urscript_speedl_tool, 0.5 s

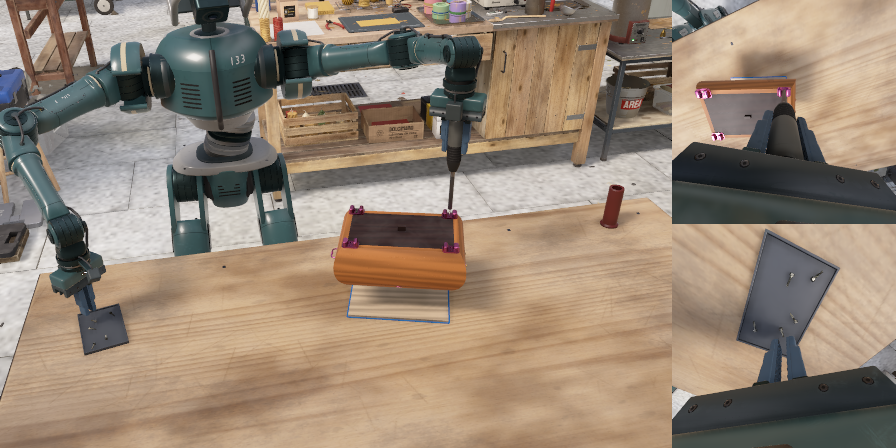R -591 950 1195, 0 100 1, -51 1 -86, 9. L 243 628 1326, 0 100 0, 93 0 -37, 32. Base. Camera 994, -1 53 85, 100 3 0

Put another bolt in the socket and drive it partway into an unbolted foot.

speedl(in_tool([0.000, 0.000, 0.000, 0.00, 0.00, 0.00]), a=5) # right
rq_move(233) # right
speedl(in_tool([0.002, 0.000, 0.006, 0.00, 0.00, 0.00]), a=5) # left
rq_move(255) # left
set_base([0.000, 0.000, 0.000])
